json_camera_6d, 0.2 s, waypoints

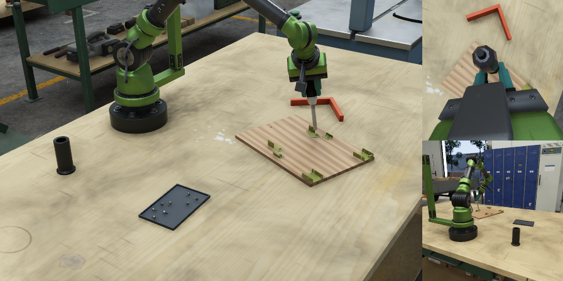R 266 -135 1486, 24 52 82, 97 -9 -23, 28. Camera 1503, -2 -88 -48
{"arm": {"position": [0.266, -0.135, 1.486], "rotation": [0.044, -0.851, 0.524, 0.970, -0.090, -0.228], "gripper": 0.028}}

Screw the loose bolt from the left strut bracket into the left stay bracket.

{"arm": {"position": [0.268, -0.132, 1.487], "rotation": [0.044, -0.851, 0.523, 0.969, -0.090, -0.228], "gripper": 0.000}}
